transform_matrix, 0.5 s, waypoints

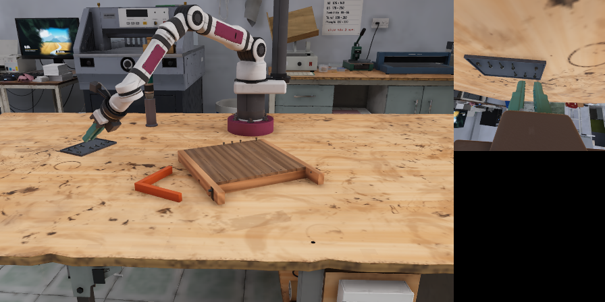R 289 -487 58, -38 -67 -64, 87 -49 -1, 12. Camera 1349 -32 384, -94 -4 -33, -4 100 -1
matrix: 0.306 0.871 -0.384 0.289 0.562 -0.490 -0.666 -0.487 -0.769 -0.012 -0.640 0.058; gripper: 0.012

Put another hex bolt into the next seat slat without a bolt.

matrix: 0.252 0.898 -0.361 0.281 0.514 -0.440 -0.736 -0.522 -0.820 0.000 -0.573 0.023
